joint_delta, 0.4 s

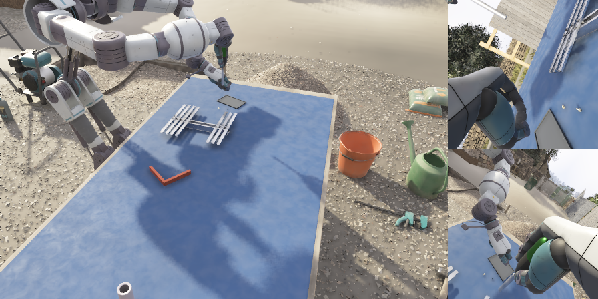R joints 111 30 -88 81 128 -60 -59, 748 62 340, -2 21 -98, -16 96 21, 17, tips 21 38 153, 33 74 154, 8 76 154. L joints 92 60 -104 117 -8 -53 66, 720 252 100, 52 29 -80, -80 51 -33, 0, tips 25 -50 133, 28 -65 135, 9 -54 84. Torso joints 488. Base. Camera 1231 -1426 968, -24 77 -59, 95 31 2

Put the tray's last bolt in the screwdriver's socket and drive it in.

R491389526372536368374485t502530489i497486495m499485493 L472476478502232468435500t500498499i500502499m500500501 B500500500
